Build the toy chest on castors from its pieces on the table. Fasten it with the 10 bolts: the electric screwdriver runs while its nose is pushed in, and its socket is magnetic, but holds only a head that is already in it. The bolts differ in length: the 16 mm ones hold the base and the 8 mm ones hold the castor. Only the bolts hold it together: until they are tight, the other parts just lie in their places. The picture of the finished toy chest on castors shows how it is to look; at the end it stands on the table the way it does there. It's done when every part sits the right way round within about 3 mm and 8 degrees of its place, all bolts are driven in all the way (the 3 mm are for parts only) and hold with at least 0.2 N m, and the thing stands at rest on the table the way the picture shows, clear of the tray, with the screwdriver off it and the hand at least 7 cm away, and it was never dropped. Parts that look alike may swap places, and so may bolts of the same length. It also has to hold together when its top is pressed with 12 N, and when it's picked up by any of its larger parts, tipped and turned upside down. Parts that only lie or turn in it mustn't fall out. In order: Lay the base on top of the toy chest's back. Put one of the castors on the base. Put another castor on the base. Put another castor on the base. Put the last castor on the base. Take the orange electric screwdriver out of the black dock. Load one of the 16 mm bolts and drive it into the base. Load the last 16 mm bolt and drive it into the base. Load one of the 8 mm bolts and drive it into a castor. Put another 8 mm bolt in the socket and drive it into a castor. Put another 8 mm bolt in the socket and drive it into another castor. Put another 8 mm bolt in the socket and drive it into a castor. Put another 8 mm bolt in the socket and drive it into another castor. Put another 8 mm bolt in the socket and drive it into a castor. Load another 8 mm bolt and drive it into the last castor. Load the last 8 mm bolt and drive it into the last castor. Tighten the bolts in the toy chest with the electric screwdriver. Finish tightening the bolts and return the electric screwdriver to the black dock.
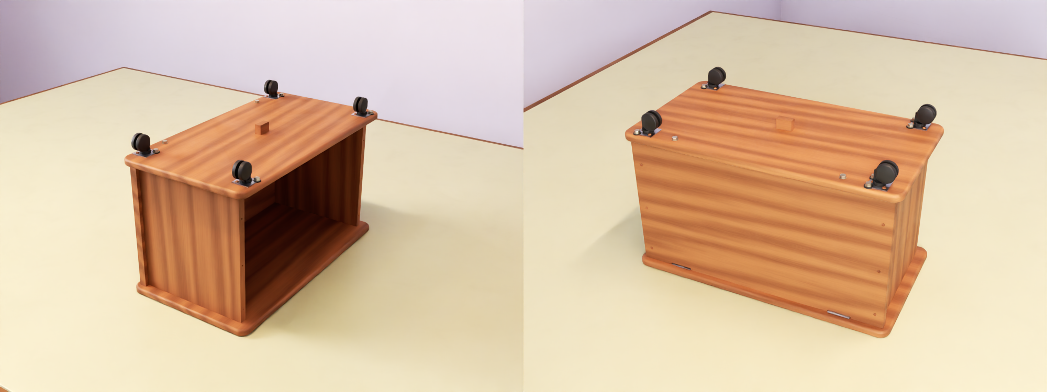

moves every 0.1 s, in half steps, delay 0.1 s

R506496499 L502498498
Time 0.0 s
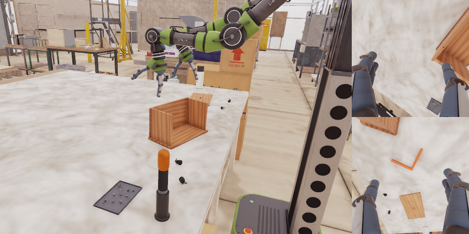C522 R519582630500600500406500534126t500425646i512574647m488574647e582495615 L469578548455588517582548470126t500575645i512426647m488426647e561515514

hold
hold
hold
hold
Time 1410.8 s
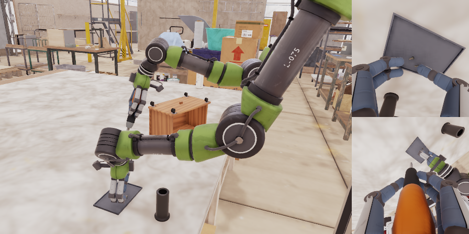C522 R465582465475589461542474413019t500483644i512521646m488517646e572545465 L462640420500600500510500600022t500520629i512481631m488481630e540559378

L502508500502480500500t500495500i500505500m500505500
L502512500500476500500t500499499i500501499m500501499
L502512500500478502500t500497498i500503499m500503499
L504512501t500495497i500504498m500504498
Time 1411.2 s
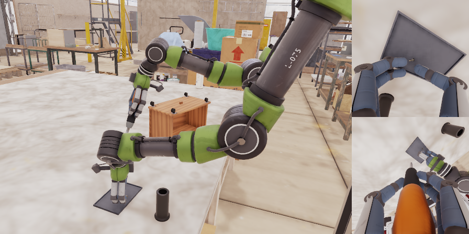C522 R465582465475589461542474413019t500483644i512521646m488517646e572545465 L462642420500600501498499600012t500515629i512486630m488485630e541560378

L504510501500492502500t500495498m500504499
L502510500
L502510500t500503503i500498502m500499502
L502508500500500500500i500498502
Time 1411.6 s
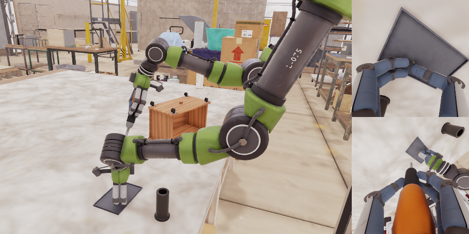C522 R465582465475589461542474413019t500483644i512521646m488517646e572545465 L462644420500600500493500600004t500511627i512489629m488489629e542560378

L504506501t500503502
L504504501
L504498501m500499500
hold
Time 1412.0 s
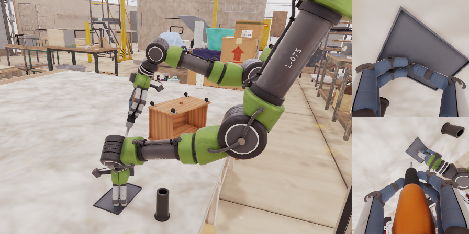C522 R465582465475589461542474413019t500483644i512521646m488517646e572545465 L462645420500600500493500600008t500513629i512487630m488488630e541560378

hold
Lt500501501m500499500
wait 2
Lt500502501
L502498498t500499500i500501500
Lt500497498i500502499m500502499
L504500499t500495497i500504498m500504498
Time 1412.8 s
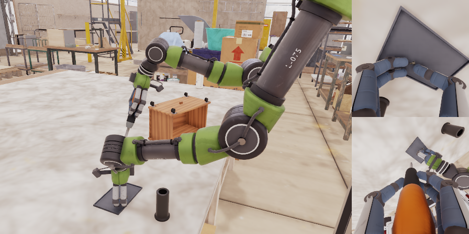C522 R465582465475589461542474413019t500483644i512521646m488517646e572545465 L462645420500600500493500600009t500514629i512487631m488487630e541560378

Lt500495497
Lt500498499i500502499m500502499
L502498500t500498500i500502500m500502500
Li500502500
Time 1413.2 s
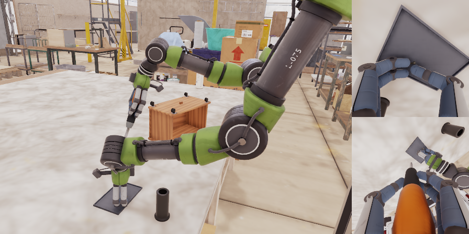C522 R465582465475589461542474413019t500483644i512521646m488517646e572545465 L462645420500600500493500600001t500509627i512491629m488490629e541560378

L502500500t500498500m500502500
hold
L502500500t500498500i500502500m500502500
Rm500484493
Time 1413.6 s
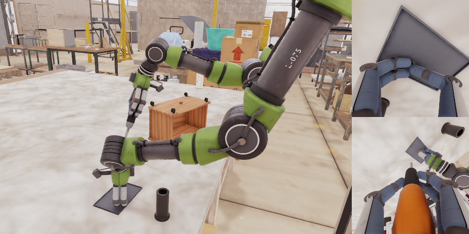C522 R465582465475589461542474413019t500483644i512521646m488517646e572545465 L462645420500600500493500600000t500507627i512493629m488492629e541560378

Lt500498500i500502500m500502500
L502498500i500502500m500502500
Lt500498500m500502500
Li500502500m500502500
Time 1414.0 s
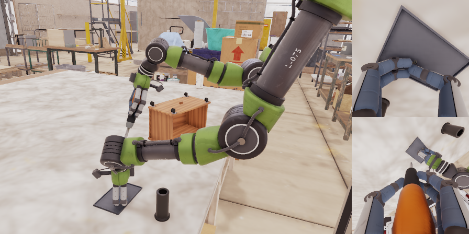C522 R465582465475589461542474413019t500483644i512521646m488516646e572545465 L462645420500600500493500600000t500505627i512494629m488494629e541560378

Lt500498499i500502499m500502500
L504498501t500498499m500503500
Li500502499
Lt500498499
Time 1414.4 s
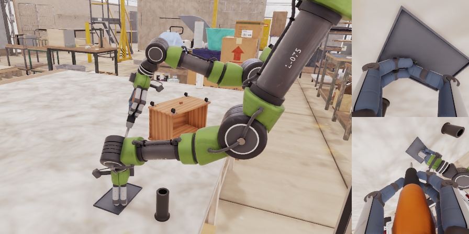C522 R465582465475589461542474413019t500483644i512521646m488516646e572545465 L462645420500600500493500600000t500505627i512495629m488495629e541560378

L504500503i500503499m500502499
hold
hold
hold
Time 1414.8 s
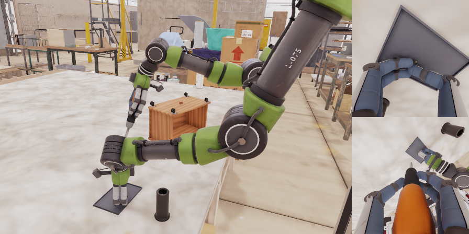C522 R465582465475589461542474413019t500483644i512521646m488516646e572545465 L462645420500600500493500600000t500505627i512496629m488495629e541560378

Lt500497499
hold
hold
Lm500502499
Lm500503499
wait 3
L502496500
L504488501
L504480501
L504476501i500503499
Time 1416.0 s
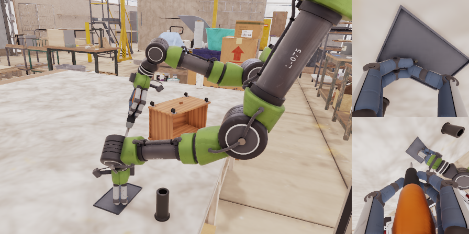C522 R465583465475589461542474413019t500483644i512521646m488516646e572545465 L462644420500600500493500600000t500504627i512496629m488496629e541560378

L502472500
L502472500
L500476500
hold
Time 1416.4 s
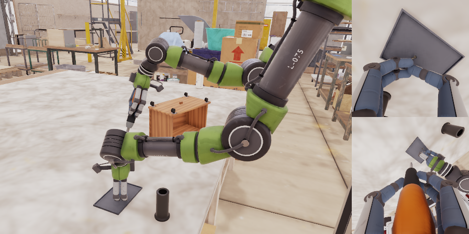C522 R465582465475589461542474413019t500483644i512521646m488516646e572545465 L462640421500600500493500600000t500504628i512496630m488496629e543561377

hold
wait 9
L504494501i500502499m500502499
L504484501t500502500i500498500m500498500
L504474501t500505502i500495501m500495501
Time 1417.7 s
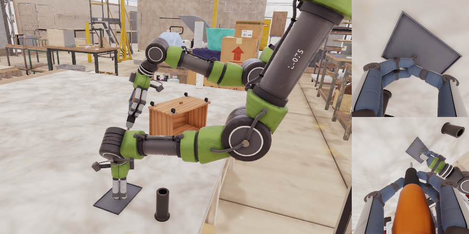C522 R465582465475589461542474413019t500483644i512521646m488516646e572545465 L462639420500600500493500600000t500504628i512496630m488496629e543561377

L504468501t500512501i500487500m500487501
L504472499t500515502i500486501m500486501
L502480498
hold
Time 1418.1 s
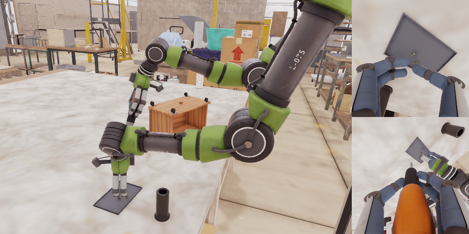C522 R465582465475589461542474413019t500483644i512521646m488516646e572545465 L462635421500600500493500600012t500515629i512486630m488485630e545561377

L502496500t500502500
hold
hold
hold
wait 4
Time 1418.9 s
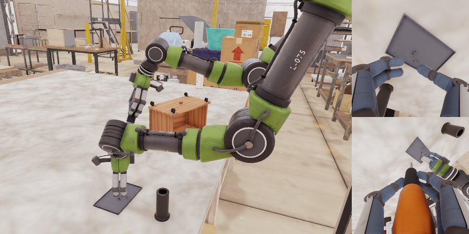C522 R465582465475589461542474413019t500483644i512521646m488516646e572545465 L462634420500600500493500600023t500521630i512480631m488480631e545561377

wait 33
L502498502500502500500
L497498504500510500500
L497504507500514500500
L499518506500514500500
L503530505
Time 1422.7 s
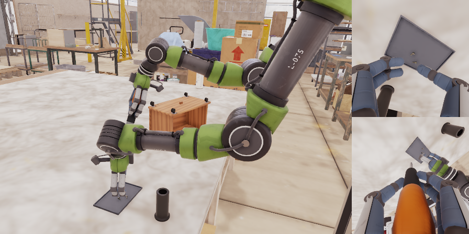C522 R465582465475589461542474413019t500483644i512521646m488516646e572545465 L462634421500600500499500600023t500521630i512480631m488480631e543561377

L504530503
L502522500
hold
hold
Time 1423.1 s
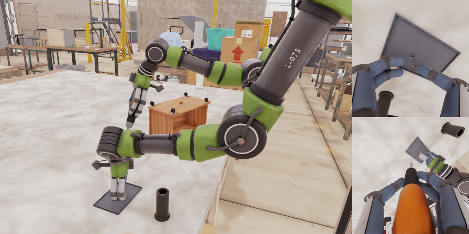C522 R465582465475589461542474413019t500483644i512521646m488516646e572545465 L462640421500600500501500600023t500521630i512480631m488480631e541560378

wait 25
Lt500498500i500502500m500502500
L502500500500496502500t500495500i500505500m500505500
L502506502500492502500t500495500i500505500m500505500
L504510503500490500500t500495500i500505500m500505500
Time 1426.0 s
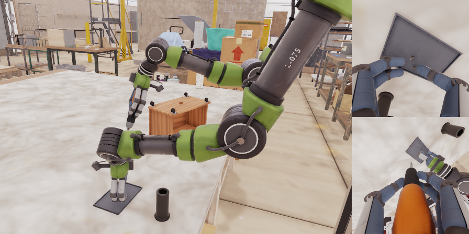C522 R465582465475589461542474413019t500483644i512521646m488516646e572545465 L461640421500600500500500600019t500519630i512482631m488482631e541560378

L504510503500490500500t500498499i500502499m500502499
L502510500500490500500t500496497i500503498m500503498
L502510500t500499500i500501500m500501500
L502510500
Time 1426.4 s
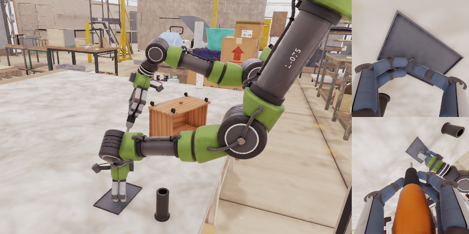C522 R465582465475589461542474413019t500483644i512521646m488516646e572545465 L462642422500600500495500600010t500514629i512487630m488486630e541560378

L500508500
L500508500
L502510500
L504510501
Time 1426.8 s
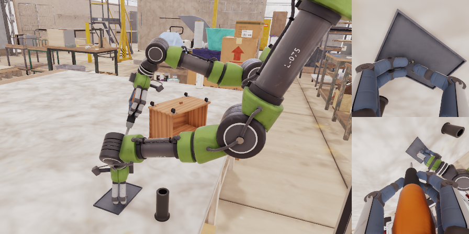C522 R465582465475589461542474413019t500483644i512521646m488516646e572545465 L461644422500600500493500600010t500514629i512487631m488487630e540560378

hold
L502496498
L502496498t500501501
hold
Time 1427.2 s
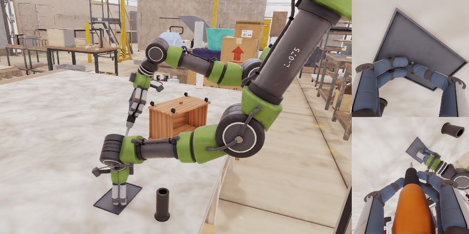C522 R465582465475589461542474413019t500483644i512521646m488516646e572545465 L461645422500600500493500600009t500513629i512487631m488487630e540559379

hold
Lt500501501
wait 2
Lt500499500i500501500
L504500501t500497498i500503499m500502499
Lt500495497i500504498m500503498
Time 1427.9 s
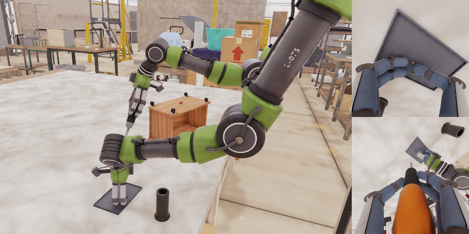C522 R465582465475589461542474413019t500483644i512521646m488516646e572545465 L461645422500600500493500600009t500514630i512487631m488487630e540559379

L504500501t500495497i500504498m500504498
Lt500496498
L504500501m500503499
Lt500498500i500502500m500502500
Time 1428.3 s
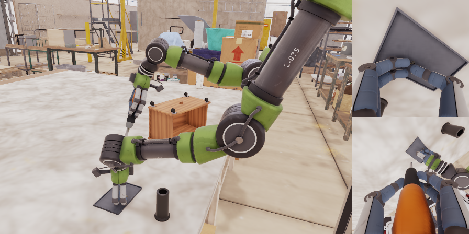C522 R465582465475589461542474413019t500483644i512521646m488516646e572545465 L461645422500600500493500600001t500509627i512491629m488490629e540560379

L502500500
L502500500
L502502500t500498500i500502500m500502500
hold
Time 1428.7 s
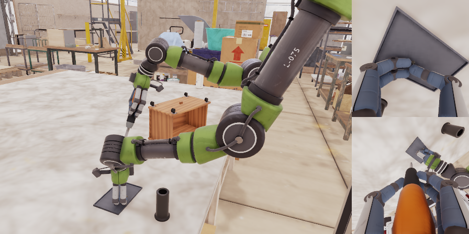C522 R465582465475589461542474413019t500483644i512521646m488516646e572545465 L461645422500600500493500600000t500507627i512493629m488492629e540559379

L502502500m500502500
Lt500499500i500502500m500502500
Lt500499500
hold
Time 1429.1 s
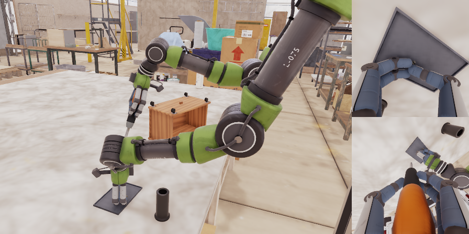C522 R465582465475589461542474413019t500483644i512521646m488516646e572545465 L461646422500600500493500600000t500505626i512495629m488494628e540559379

Lt500498500
L504500499m500501500
Li500502500m500502500
hold
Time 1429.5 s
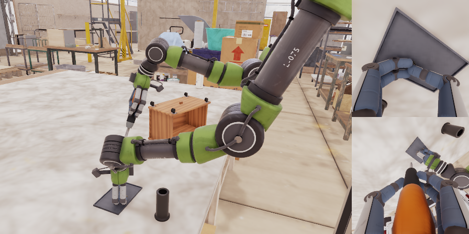C522 R465582465475589461542474413019t500483644i512521646m488516646e572545465 L461646422500600500493500600000t500504626i512495629m488494629e540559379

hold
L504500501
Lt500500501m500501500
hold
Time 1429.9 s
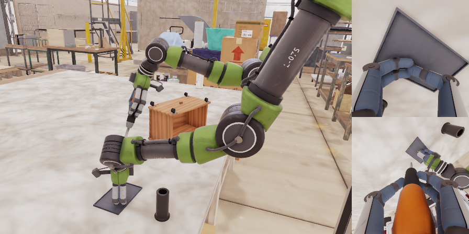C522 R465582465475589461542474413019t500483644i512521646m488516646e572545465 L461646422500600500493500600000t500504627i512496629m488495629e540559379

hold
Li500501500m500501500
L504498501
L504492499
L504484499
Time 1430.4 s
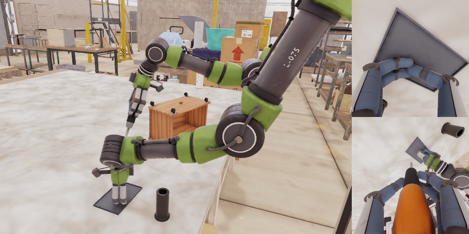C522 R465582465475589461542474413019t500483644i512521646m488516646e572545465 L461645422500600500493500600000t500504627i512496629m488495629e540559379

L504478499t500499500
L504474501
L504474501i500502499m500502499
L500474502m500502500
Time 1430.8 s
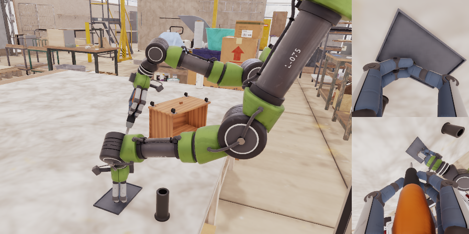C522 R465582465475589461542474413019t500483644i512521646m488516646e572545465 L462643421500600500493500600000t500504628i512496630m488495630e541560378

L500482502
hold
Lm500502499
hold
